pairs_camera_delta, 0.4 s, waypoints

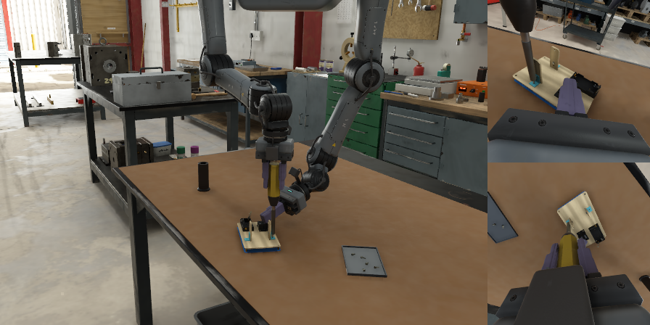R 82 57 1236, 0 95 30, -97 -7 22, 32. L 65 160 1342, -76 50 -42, -58 -24 78, 0. Base. Camera 594, 1 -96 -29

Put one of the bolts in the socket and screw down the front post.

R: position x=+1 y=+3 z=+1 grip=-32 | L: position x=+0 y=+2 z=+1 rotation rx=+0.2 ry=+0.1 rz=-0.3 | base forward=+0 left=+0 turn_left=+0.0
